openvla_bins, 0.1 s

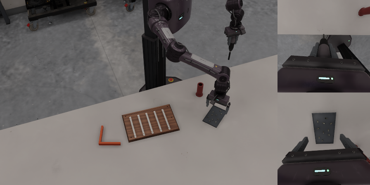R 477 96 1855, 7 66 75, -84 -36 40, 110. L 603 -322 1967, 7 66 75, -97 21 -9, 32. Base. Camera 2324, -7 -66 -75

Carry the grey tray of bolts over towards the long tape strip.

128 130 129 128 128 128 255 128 128 128 128 128 128 0 128 128 128
